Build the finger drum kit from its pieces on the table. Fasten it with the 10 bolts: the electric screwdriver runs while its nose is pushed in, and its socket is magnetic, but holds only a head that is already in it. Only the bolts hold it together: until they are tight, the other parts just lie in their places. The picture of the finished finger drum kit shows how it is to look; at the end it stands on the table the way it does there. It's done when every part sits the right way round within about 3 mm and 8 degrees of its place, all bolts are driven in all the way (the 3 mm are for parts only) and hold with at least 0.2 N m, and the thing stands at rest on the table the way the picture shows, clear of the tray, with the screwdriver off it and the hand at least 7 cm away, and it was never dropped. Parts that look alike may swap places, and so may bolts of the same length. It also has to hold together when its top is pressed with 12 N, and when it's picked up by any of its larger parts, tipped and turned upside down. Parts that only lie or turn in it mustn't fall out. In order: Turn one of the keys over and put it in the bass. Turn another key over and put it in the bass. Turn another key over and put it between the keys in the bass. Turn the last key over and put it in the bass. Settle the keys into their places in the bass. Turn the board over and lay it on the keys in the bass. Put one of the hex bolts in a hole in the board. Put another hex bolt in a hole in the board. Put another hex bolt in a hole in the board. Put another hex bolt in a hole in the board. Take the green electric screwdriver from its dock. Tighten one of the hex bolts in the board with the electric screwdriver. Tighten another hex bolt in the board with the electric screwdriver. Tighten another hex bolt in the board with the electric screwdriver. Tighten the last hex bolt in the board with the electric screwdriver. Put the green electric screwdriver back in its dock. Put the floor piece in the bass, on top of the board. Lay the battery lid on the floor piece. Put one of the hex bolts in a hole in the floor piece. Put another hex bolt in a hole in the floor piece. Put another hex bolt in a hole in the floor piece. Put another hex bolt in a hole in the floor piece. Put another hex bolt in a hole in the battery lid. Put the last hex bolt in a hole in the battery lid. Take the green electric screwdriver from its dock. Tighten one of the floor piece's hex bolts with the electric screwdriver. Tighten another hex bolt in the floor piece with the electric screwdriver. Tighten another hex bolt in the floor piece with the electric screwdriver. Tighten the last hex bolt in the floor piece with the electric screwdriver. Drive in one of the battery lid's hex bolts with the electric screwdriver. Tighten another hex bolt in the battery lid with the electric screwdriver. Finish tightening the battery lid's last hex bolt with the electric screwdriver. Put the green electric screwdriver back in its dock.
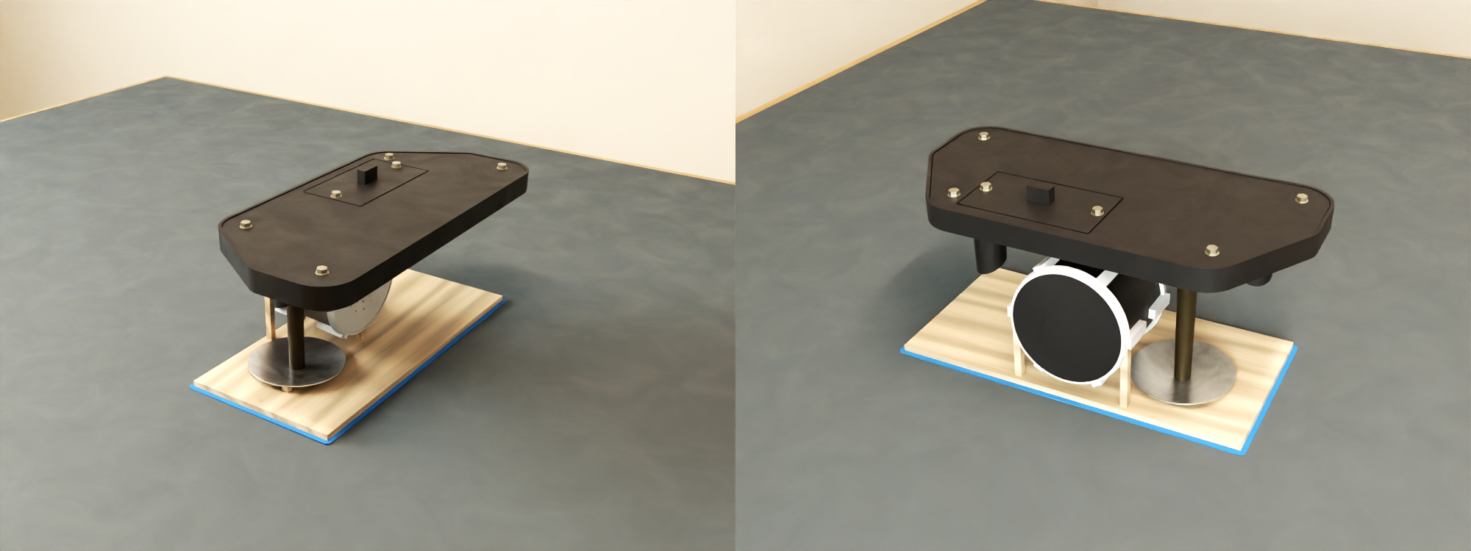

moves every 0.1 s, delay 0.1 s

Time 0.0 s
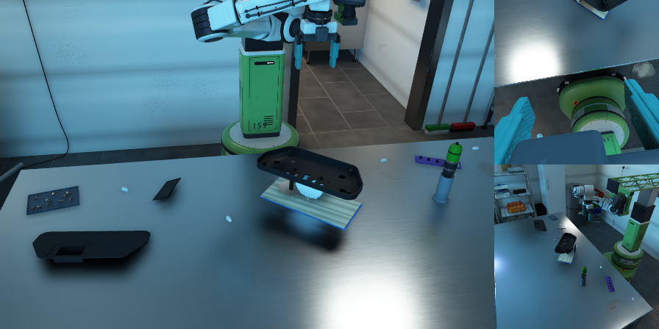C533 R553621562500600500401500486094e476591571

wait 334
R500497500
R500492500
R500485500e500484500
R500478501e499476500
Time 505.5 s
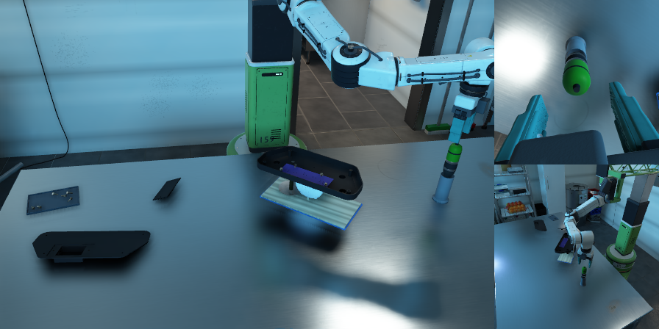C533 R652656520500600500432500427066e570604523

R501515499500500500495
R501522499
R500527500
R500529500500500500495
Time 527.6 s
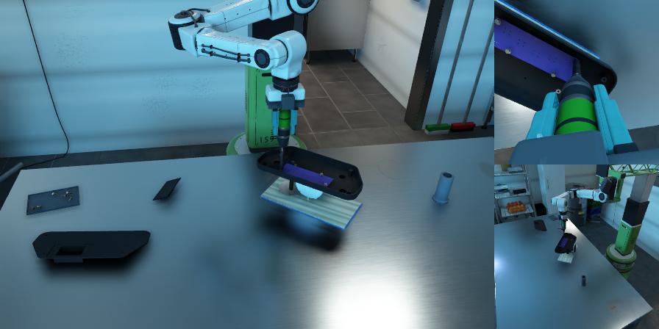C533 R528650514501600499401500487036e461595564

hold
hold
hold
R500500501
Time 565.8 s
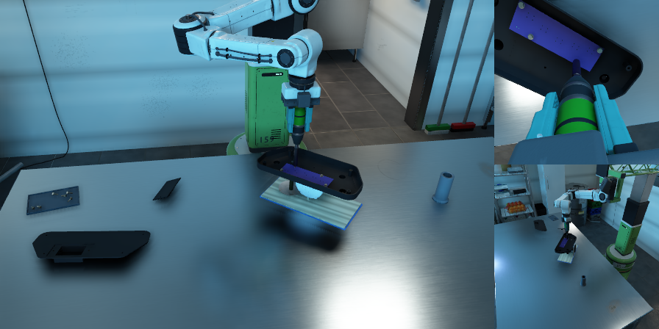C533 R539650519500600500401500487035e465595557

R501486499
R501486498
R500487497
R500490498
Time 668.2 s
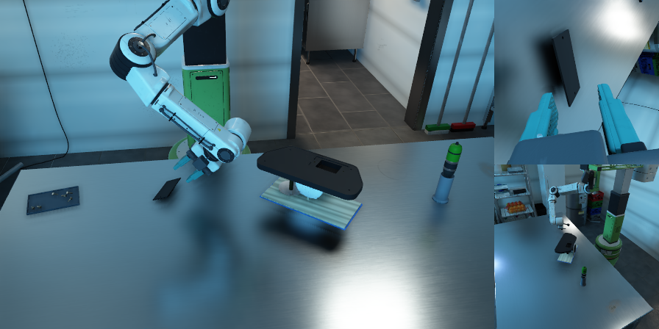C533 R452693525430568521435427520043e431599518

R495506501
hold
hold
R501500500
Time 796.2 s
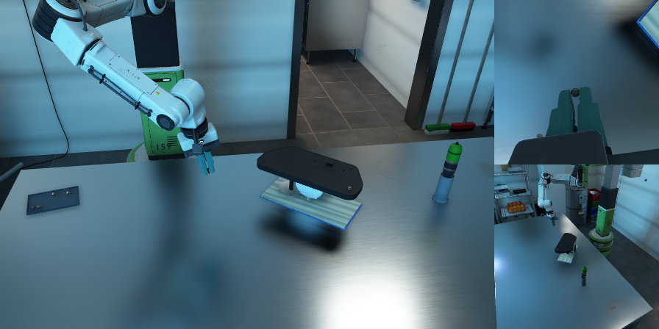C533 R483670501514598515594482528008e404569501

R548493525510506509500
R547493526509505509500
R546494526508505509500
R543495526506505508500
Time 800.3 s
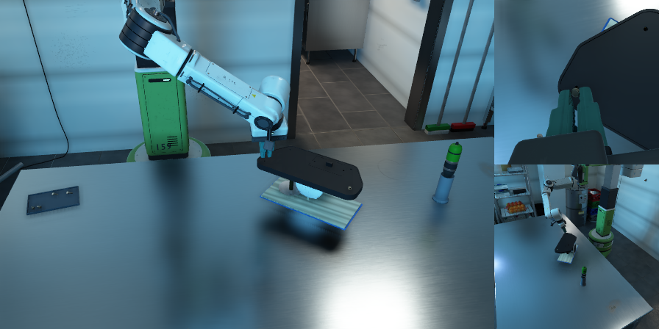C533 R516671521496594534599500513008e445578500

R499508501
R500507500
R500506500
R500504501
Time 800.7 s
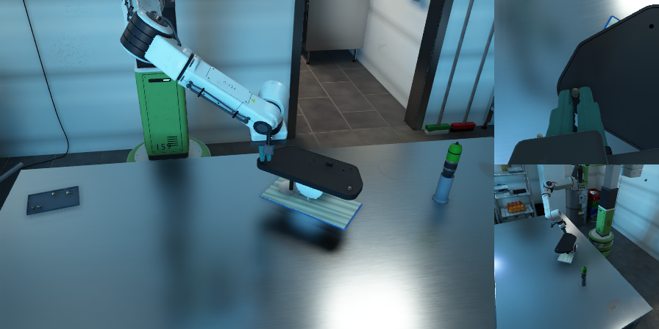C533 R516674521496594534599500513008e446580500

hold
R500501500
hold
hold
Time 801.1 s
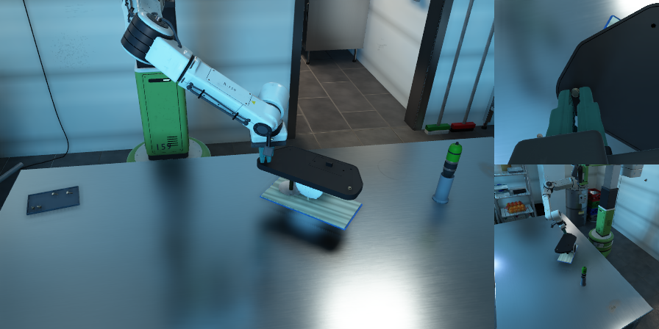C533 R516675521496594534599500513008e446580500

R500499500
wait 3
R500501500
hold
R500502501
hold
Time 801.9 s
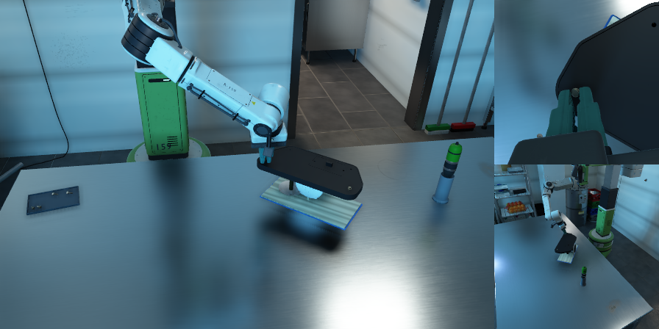C533 R517676521496594534599500513008e446580500

hold
R499500500
hold
hold
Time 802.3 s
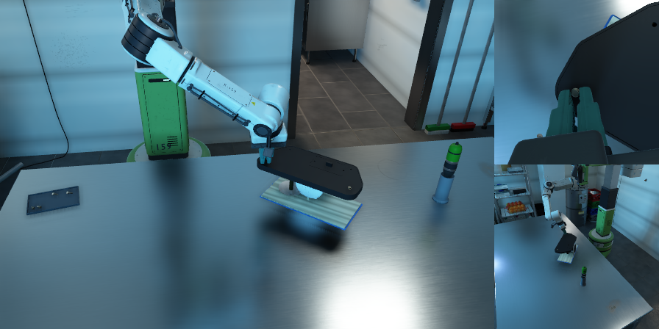C533 R516676521496594534599500513008e446581500

hold
hold
hold
R500501500
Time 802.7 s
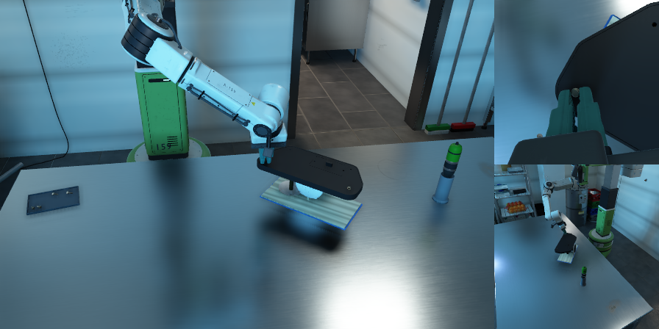C533 R516676521496594534599500513008e446581500

R500502500
hold
hold
hold
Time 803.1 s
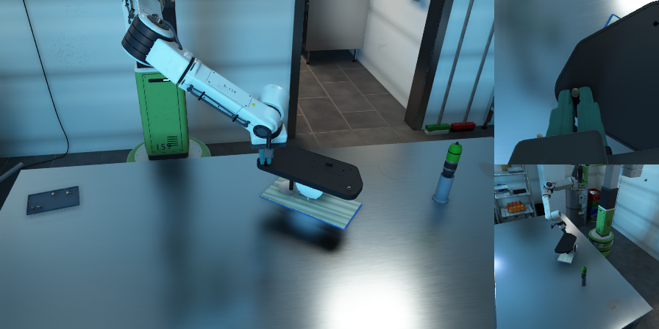C533 R516676521496594534599500513008e446581500

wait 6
R500500500500500500507
hold
hold
hold
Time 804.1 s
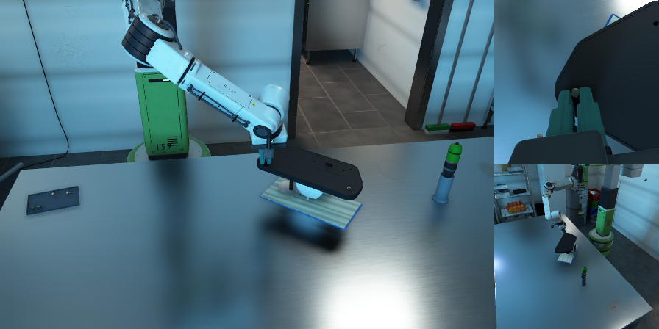C533 R517677521496594534599500513012e446581500

hold
hold
hold
hold
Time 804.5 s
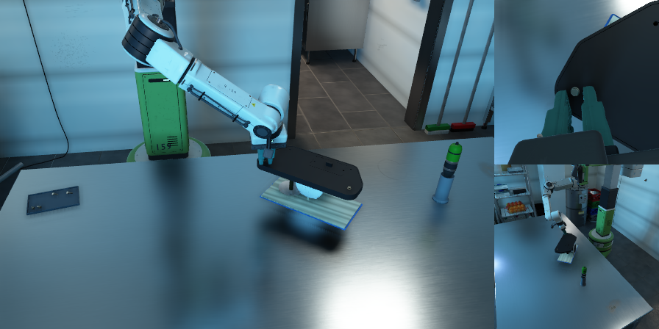C533 R517677521496594534599500513015e446581500

hold
hold
hold
hold
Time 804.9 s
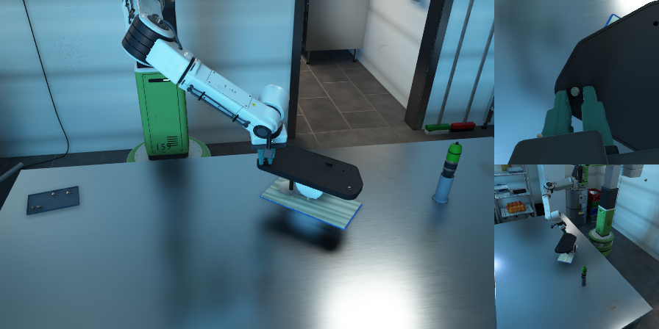C533 R517677521496594534599500513015e446581500

hold
hold
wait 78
R499499501
R499493501
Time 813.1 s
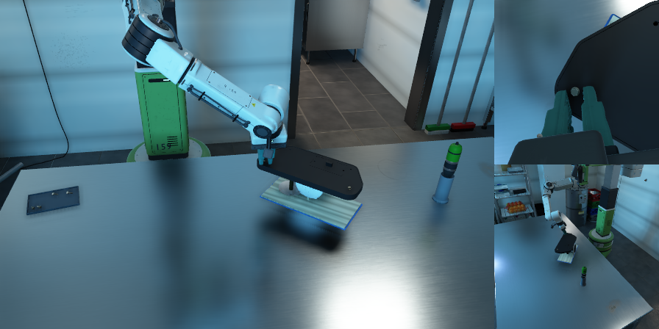C533 R516676521496594534599500513015e446581500

R497487500
R489483500500499498500
R478483500500496495505
R466487501499494492500
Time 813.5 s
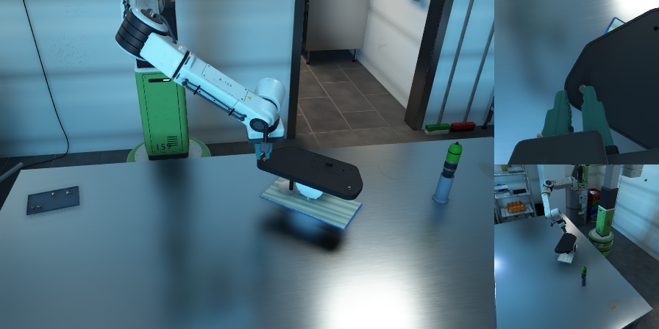C533 R510670521499594533598495517015e439576499

R456493502499492490504
R450499501498490488500
R448501501497488486500
R447503502497488485500
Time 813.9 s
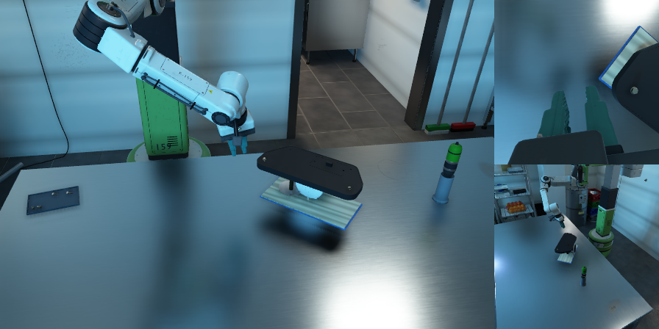C533 R492669521510595531593480530020e413573499

R446504502497487485500
R446505502495487485504
R447505502494487484505
R447506502493486484500
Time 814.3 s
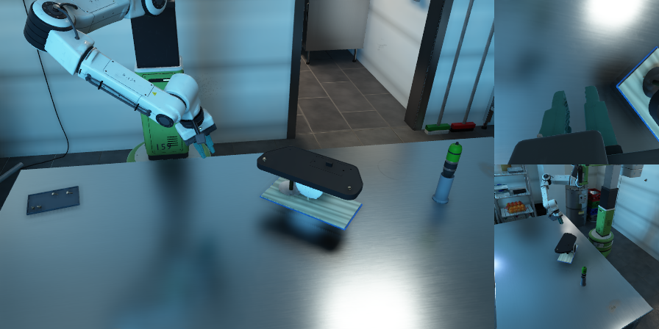C533 R466671522529592527577461551020e381576510

R447507502492486484507
R448507502491486484500
R448507502491486484500
R447508503490487484500
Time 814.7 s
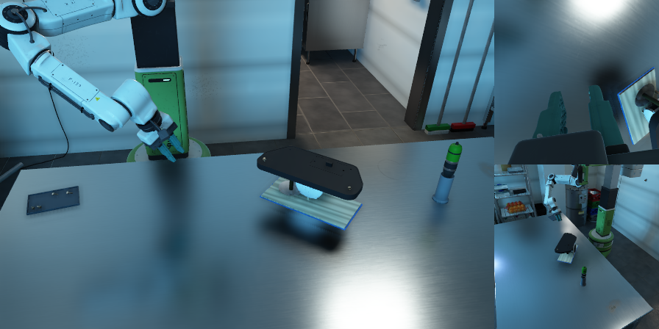C533 R447674523543587523557454568026e353584534

R447509503489487484500
R448510503488488484500
R449510503488488485500
R448511503487489486500
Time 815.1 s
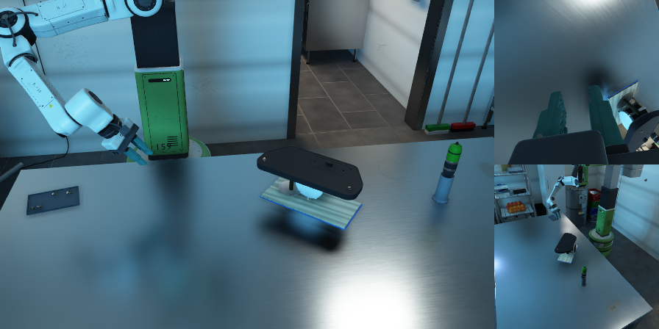C533 R422678524560578517531457585026e338596567

R448513502486489486500
R448514502486490487500
R448514502486491488500
R448515502486491489500
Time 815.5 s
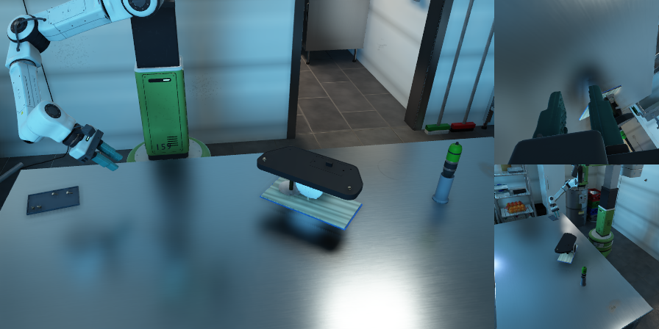C533 R402683524571569512514470594026e338607589

R448516502487492489500
R448515502487493490500
R449515503487494491500
R452515503488494492500
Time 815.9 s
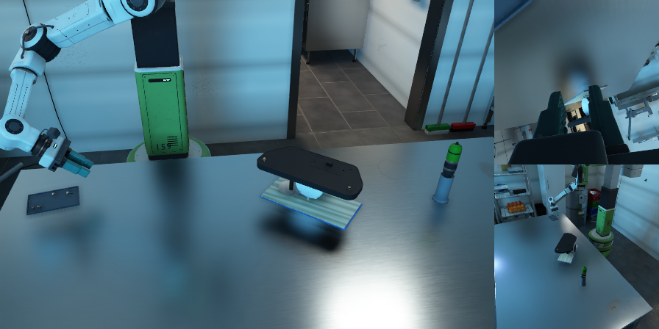C533 R378691526581558506500490599026e342616594

R456516502490495493500
R466518501493497495500
R478520500495498497500
R489519499
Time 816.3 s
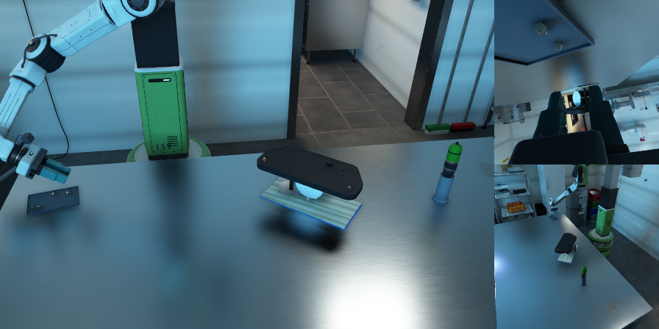C533 R365698526585552504495500600026e345622588

R496515499
hold
R500503500
hold
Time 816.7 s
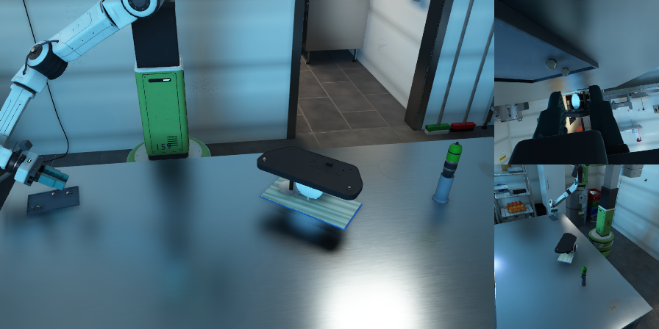C533 R364701526585553504495500600026e347625585

hold
hold
R500499500
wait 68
R500499500500500500505
R500497500501501502500
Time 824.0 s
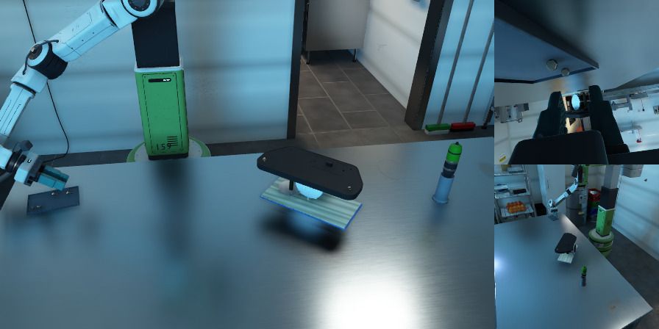C533 R364701526585553505495500600026e347624585

R499495500503503504500
R499495500507507507500
R499497500510511509508
R498498500512514512500
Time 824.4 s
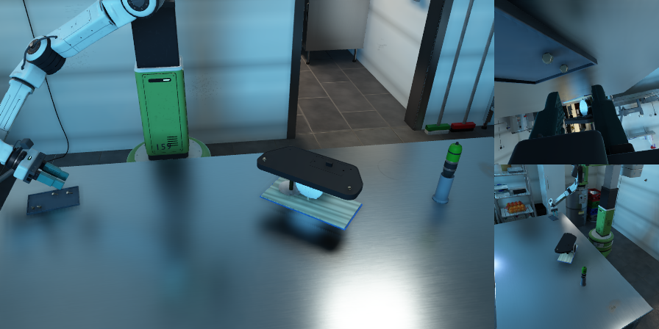C533 R364700526580560502505490599034e344620590

R498498501513517514505
R498497501514520516500
R498498501514522516504
R498498500513523515500
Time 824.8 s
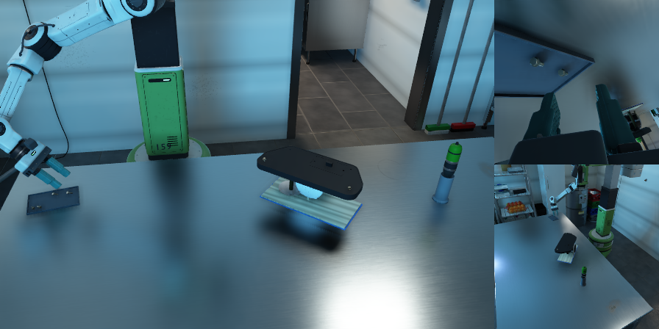C533 R363699526561579495540475588043e340611598

R498498500511524515500
R498498500510525515500
R498498501509526514500
R498498501508527513500e495477503
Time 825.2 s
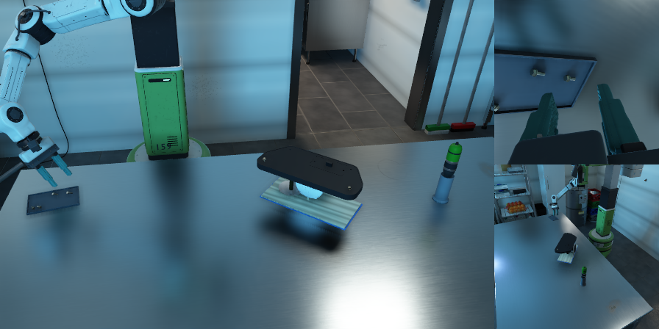C533 R362698526543590489570475567043e336599601

R498498500506527513500e496481502
R498498500504528513500e497485501
R499499500503528513500e498491502
R498498500502527512500e500497502
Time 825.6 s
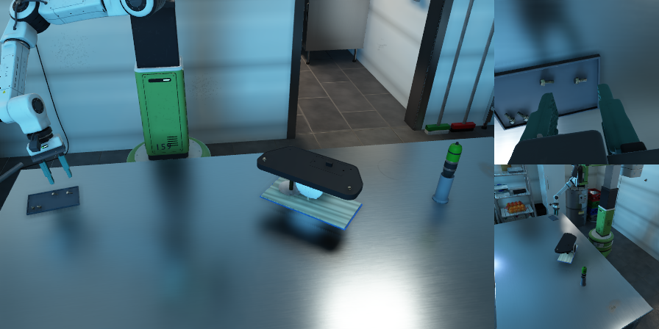C533 R362698526516597482596489528043e335593602

R497500501501524510500
R497503501499519508500
R499508500499514506500
R499510500
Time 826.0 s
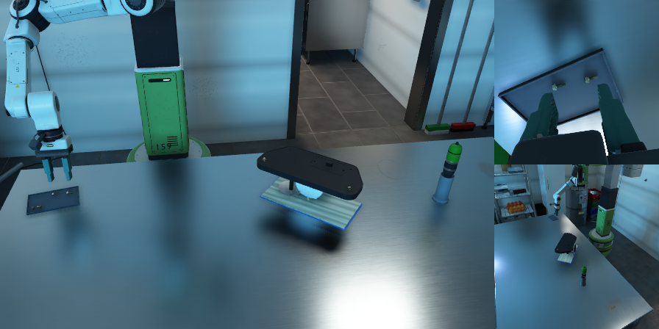C533 R361699527502598479600499504043e335594602

R500511500
R500507501
hold
hold
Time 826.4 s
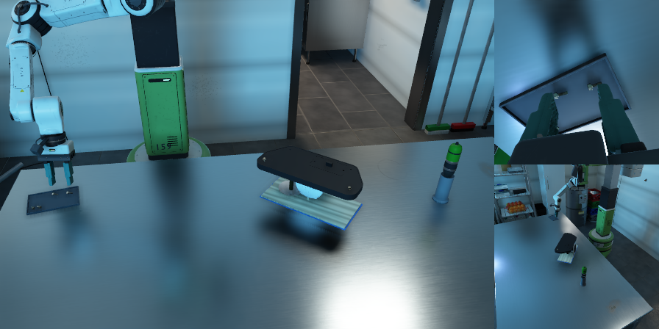C533 R361702527501598479600500503043e336596601

hold
hold
R500500500
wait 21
R500500500500501500495
R499501499501501500500
R498501498502500500495
R498501498502500500500
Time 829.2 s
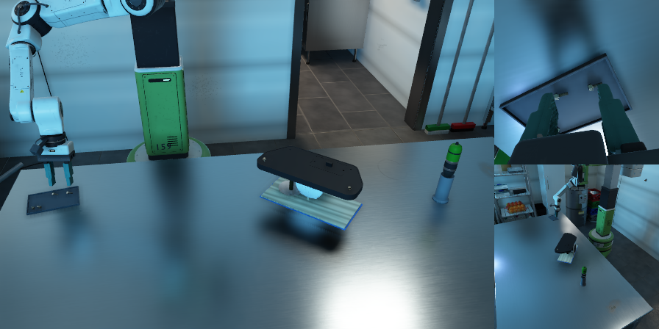C533 R360703526501598481600500502040e336596600

R498501499502500500495
R498502498503500500495
R498502498503500500500
R498502498502501500495
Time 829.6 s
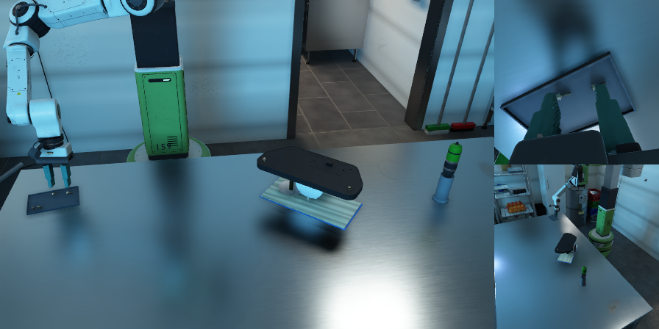C533 R359704525501599485600500502033e336596597

R499501498502501500495
R499502498502500500495
R498502499502500500500
R498502499503501500495
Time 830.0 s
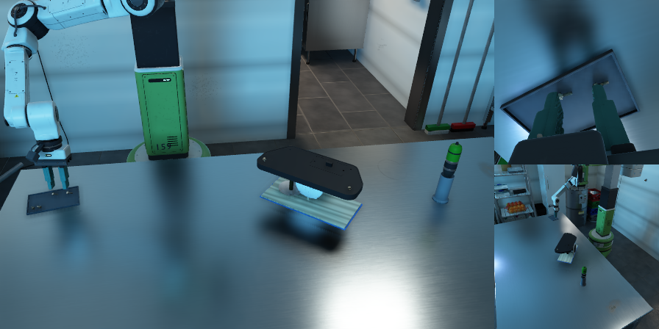C533 R358705525500599488600500501028e335597595

R498501498503501500495
R498501498502500500500
R497501498502500500500
R498502498502500500500
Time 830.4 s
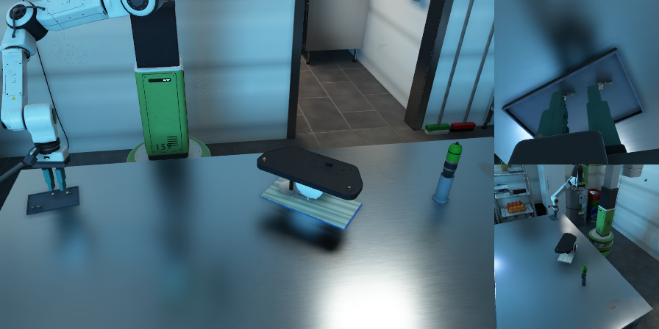C533 R358705524501600491600500500023e335597592

R498502498502500501500
R498501498502500501500
R498501498503501500503
R498501498
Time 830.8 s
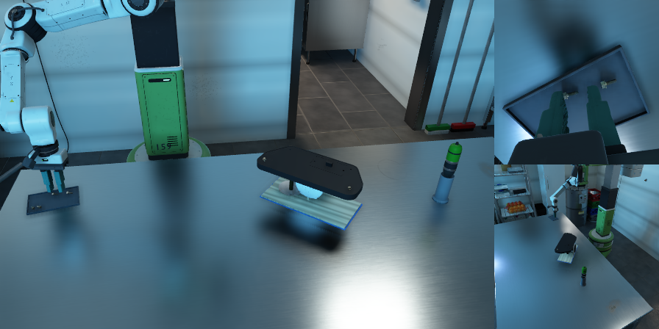C533 R357706523500600495600500500023e336597589

R498502498502500500500
R498502498502500500500
R498502498503500500503
R498501499503500500495
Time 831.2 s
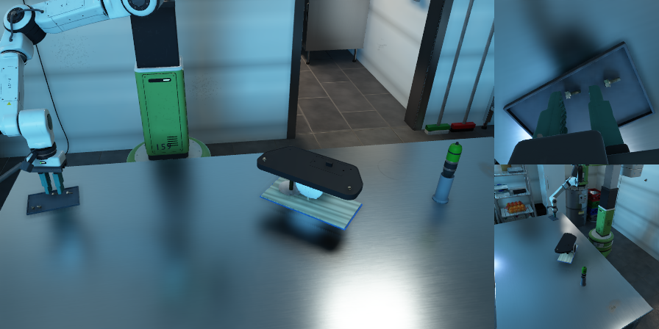C533 R356707522500600498600500500026e336598586

R498502499
R499504499501501500500
R499505499
R499506500
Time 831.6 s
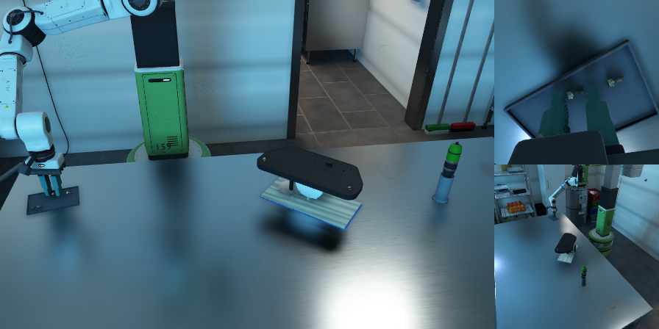C533 R355708522500600500600500499021e336599585

R500506500
hold
hold
hold
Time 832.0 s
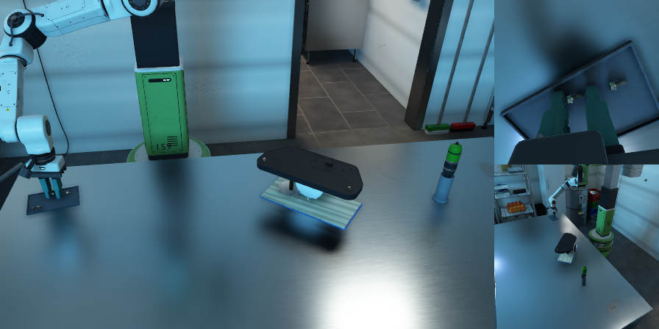C533 R355710522500600500600500499021e337600584

hold
hold
R500500501500500500497
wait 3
R500499500500500500497
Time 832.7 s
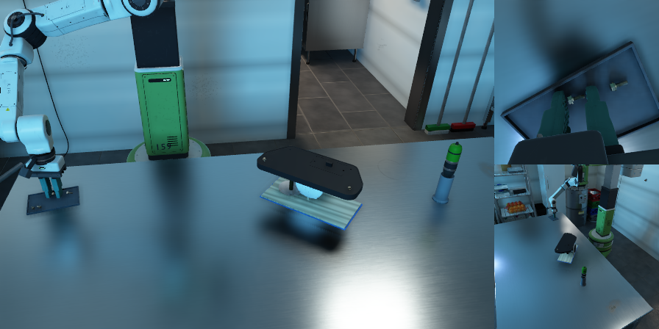C533 R355710522500600500600500499018e337600584

R500499500500500500497
hold
R500500500500500500497
hold
R500500500500500500497
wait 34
R500496499
R500491499500501500500
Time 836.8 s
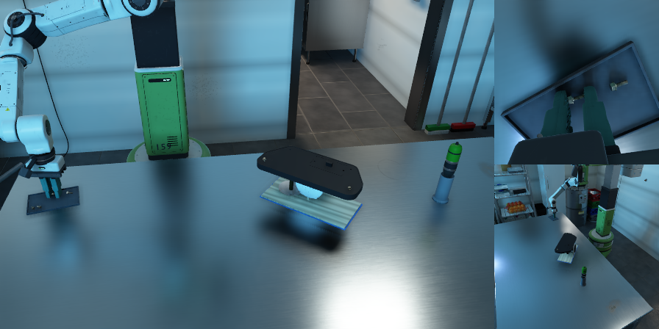C533 R355710522500600500600500499017e336600584

R499490498500506500500
R499494497500512500500
R499497496500516500500
R500499496500519500500
